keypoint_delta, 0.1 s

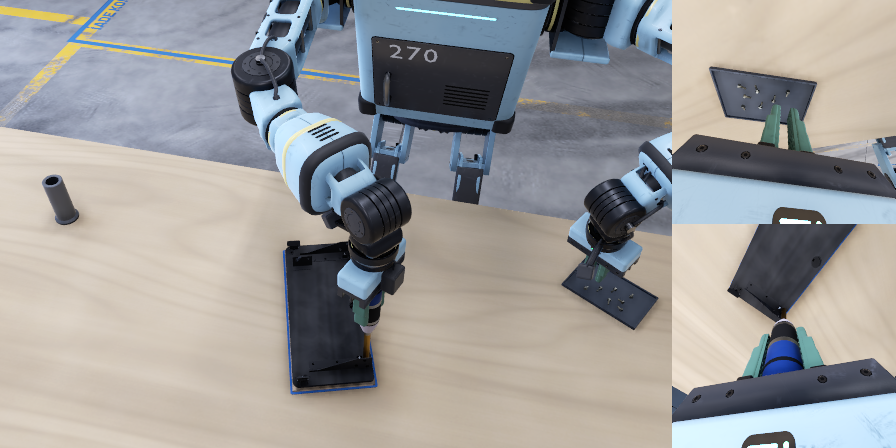R 56 795 582, 0 100 -1, 56 1 83, 35. L 485 909 748, 20 97 17, -65 0 76, 12. Base. Camera 959, 0 72 69, 100 -1 0

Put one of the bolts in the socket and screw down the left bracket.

R500504500506499508494499492 L500500500 B500500500
